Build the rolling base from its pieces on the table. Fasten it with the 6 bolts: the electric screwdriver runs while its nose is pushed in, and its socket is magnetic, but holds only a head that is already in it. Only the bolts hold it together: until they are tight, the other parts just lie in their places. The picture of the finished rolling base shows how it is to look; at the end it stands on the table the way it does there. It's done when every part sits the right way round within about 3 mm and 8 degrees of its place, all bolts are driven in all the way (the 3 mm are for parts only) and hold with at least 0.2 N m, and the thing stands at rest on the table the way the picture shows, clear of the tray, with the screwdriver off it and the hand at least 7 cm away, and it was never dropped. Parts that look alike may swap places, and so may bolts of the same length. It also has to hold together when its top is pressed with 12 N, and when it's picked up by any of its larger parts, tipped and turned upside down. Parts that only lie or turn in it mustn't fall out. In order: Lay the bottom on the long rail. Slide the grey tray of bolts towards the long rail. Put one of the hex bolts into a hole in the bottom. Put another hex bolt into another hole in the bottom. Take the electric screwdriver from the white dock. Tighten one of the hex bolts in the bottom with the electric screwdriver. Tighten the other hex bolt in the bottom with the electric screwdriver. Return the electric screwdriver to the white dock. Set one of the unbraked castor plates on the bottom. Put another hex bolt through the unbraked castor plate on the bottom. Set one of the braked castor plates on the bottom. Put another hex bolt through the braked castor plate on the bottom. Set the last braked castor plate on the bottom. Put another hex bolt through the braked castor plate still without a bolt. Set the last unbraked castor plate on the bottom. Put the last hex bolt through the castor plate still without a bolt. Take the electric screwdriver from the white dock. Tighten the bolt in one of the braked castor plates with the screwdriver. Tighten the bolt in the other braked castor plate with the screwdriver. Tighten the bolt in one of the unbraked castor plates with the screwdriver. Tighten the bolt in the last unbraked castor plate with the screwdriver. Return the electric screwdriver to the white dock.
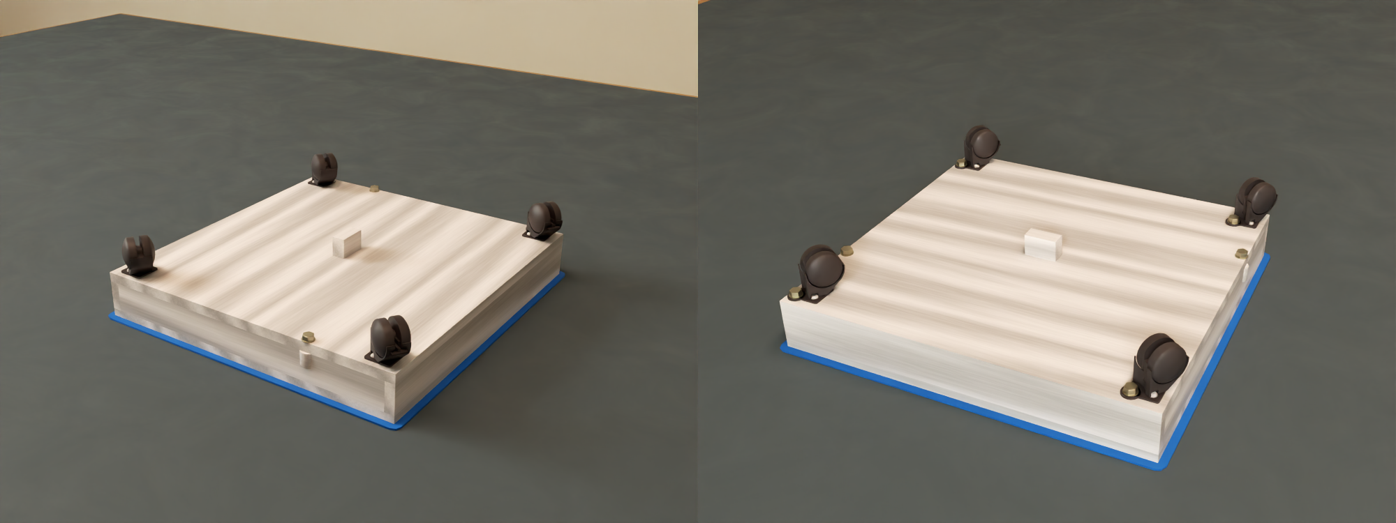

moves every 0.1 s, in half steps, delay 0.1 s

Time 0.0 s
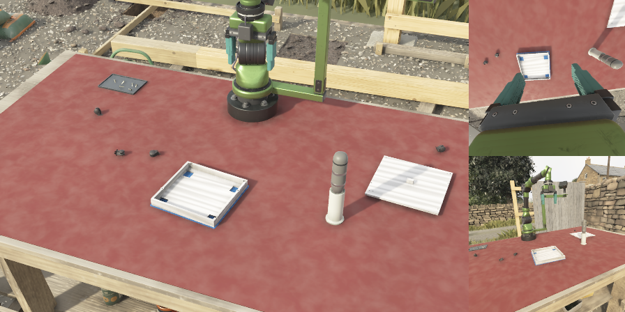C536 R508686602500600500593499463094e510645678

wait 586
R512508498500492500500
R528518495500482500460
R549532491500474500460
R568544485500470500460
R580554483500468500500
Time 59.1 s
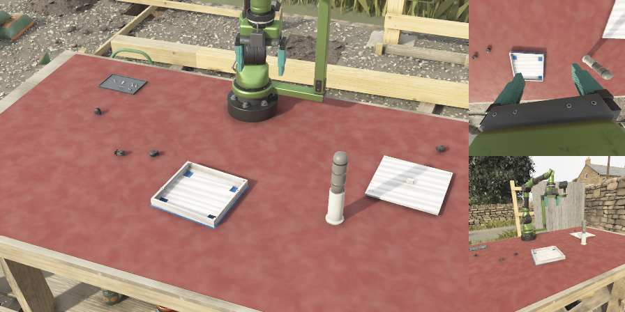C536 R516692600500600500597500478090e511645677

R586556484500468500460
R587554485500468500460
R587556487500468498500
R587556485500470498500
R587554485500470500500
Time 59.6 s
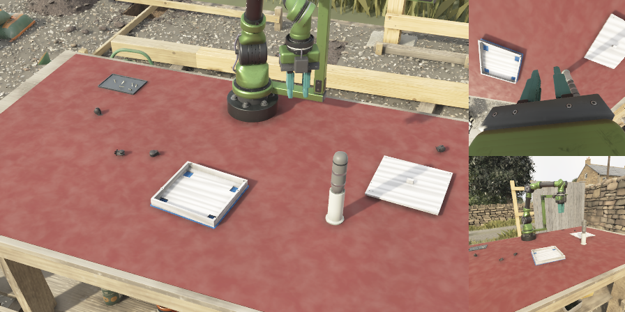C536 R540707596500600500600500509028e515647670

R587554487498470500500
R589556487498470498500
R590556489500470498500
R590554489500470498500
R590554489498468498500
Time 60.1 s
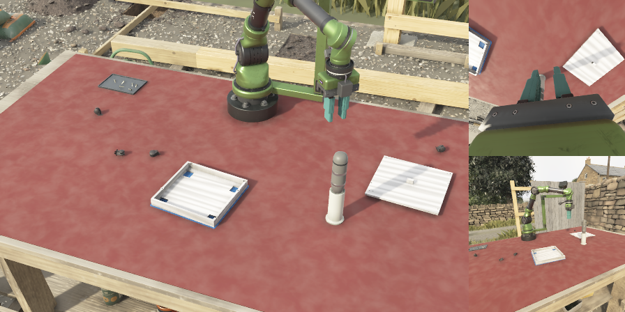C536 R565723592500600500593500537028e523653658

R590556489500468500500
R588558489500470500500
R588560489500470498500
R588560489498468498500
R588560489498468500500
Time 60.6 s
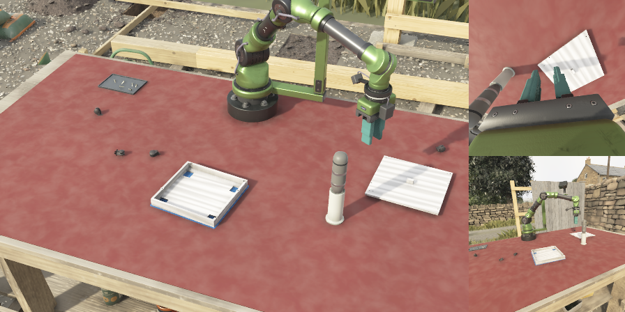C536 R590739589500600501578499563028e536665645

R586562492500468500500
R584566492500466498500
R576568494500466498500
R566566494498468498500e548586483
R544556496498476498500
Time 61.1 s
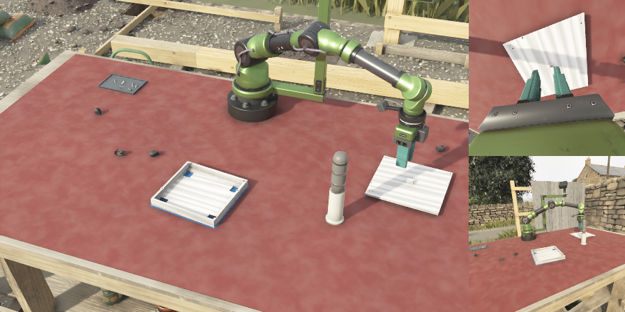C536 R613757587500600501554499584028e553686637

R522540496500486500500
R507520497500492500500
hold
R500500498
hold
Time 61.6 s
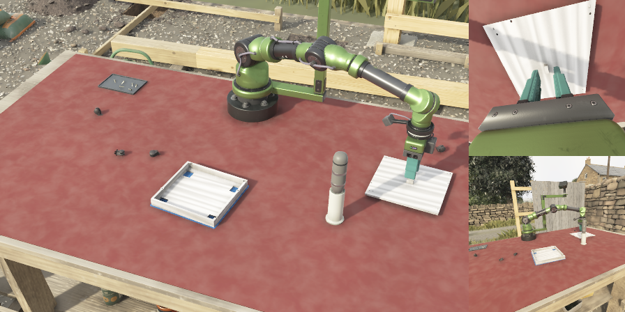C536 R617765586500600500545500589028e558697635

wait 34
R500502500500500500494
R500514500
R498532500
R498536500
R500530500
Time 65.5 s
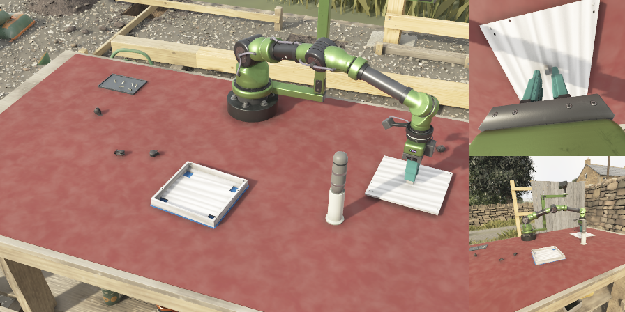C536 R617768586500600500545500589022e558698635

R500516500
hold
R500500500
R500500500500500500478
hold
hold
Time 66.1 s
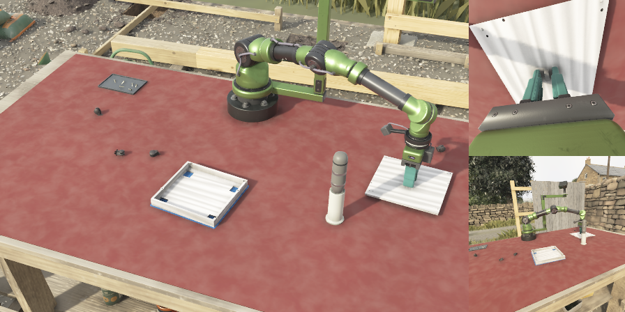C536 R617772586500600500545500589022e558699634

hold
hold
hold
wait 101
R500496500
R500488500
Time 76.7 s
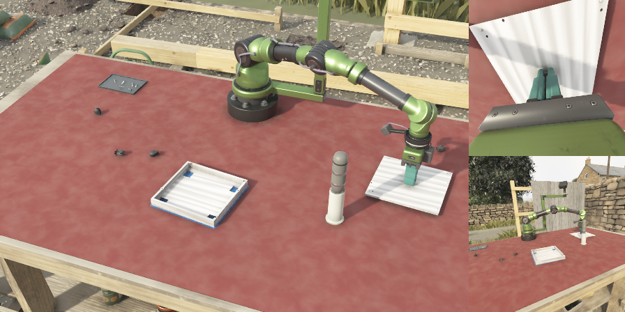C536 R617772586500600500545500589007e558699634

R496472501
R489452504
R472440512e462438501
R450440524
R430448530
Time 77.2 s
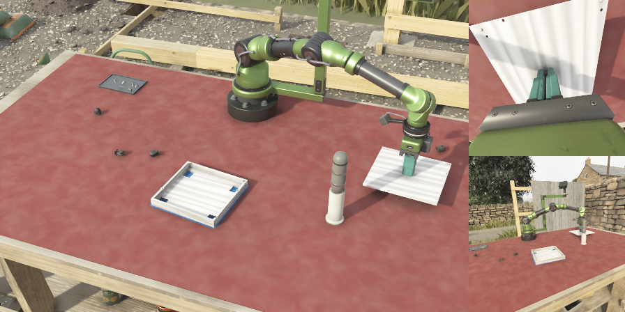C536 R614763588501600500545500589007e554691635

R420458529
R416466528500502500500
R414472529
R411478525
R410480521502500502500
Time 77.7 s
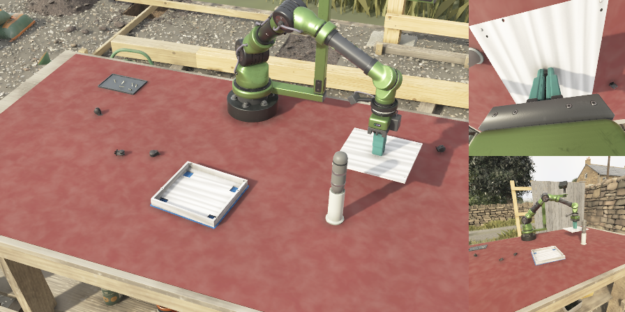C536 R592752596501600499546500589007e534668641

R410482519
R410484517
R409486513
R409488511
R406490508
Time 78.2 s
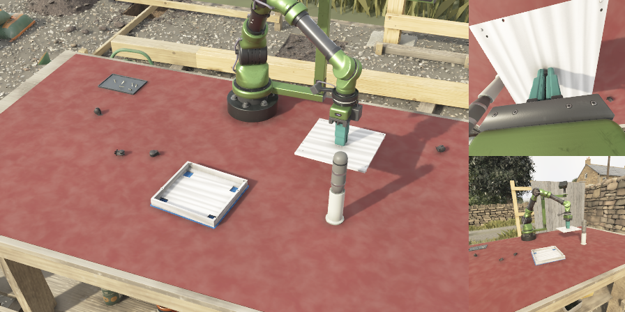C536 R567747601501600500546500589007e519656652

R405492506
R407494502500502500500
R406496500
R406496498
R407498493
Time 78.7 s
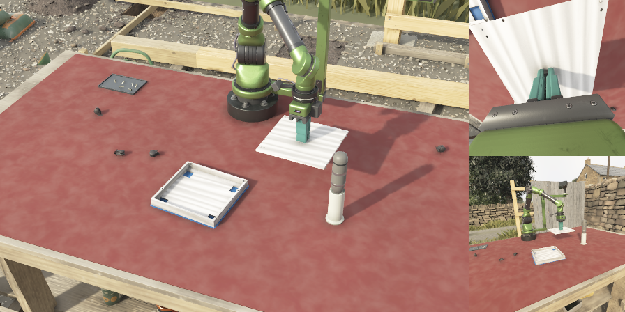C536 R541745603501600500547500588007e510650663

R406500489
R408502487
R409504483
R408506479
R410508476
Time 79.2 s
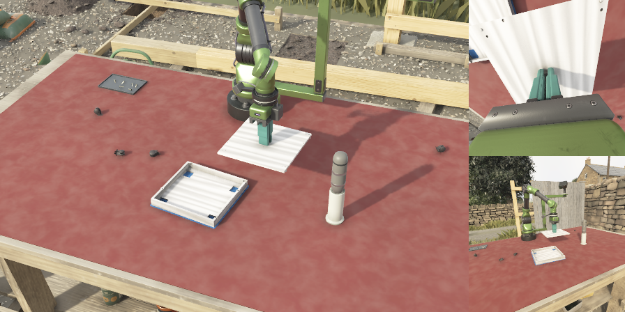C536 R515746600501600500547500588007e504649666

R411510472500502502500
R412514468
R416518463
R419524460
R423530458
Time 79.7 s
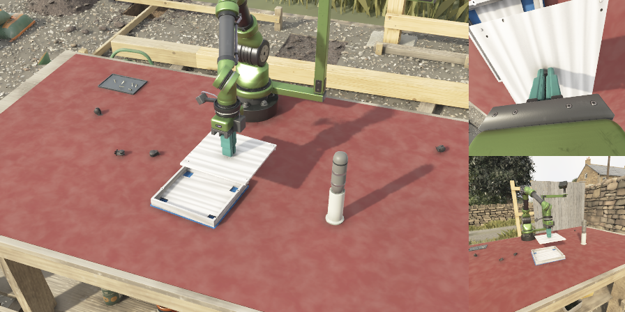C536 R490749592500600500547500588007e495653659

R431538458e453540458
R444550462
R460554471
R479544484
R493528493
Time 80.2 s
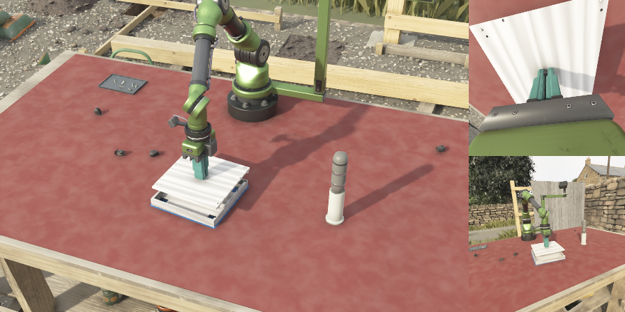C536 R473761581500600501547499588007e483664647

R499512496
hold
hold
hold
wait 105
R500500500500502500500
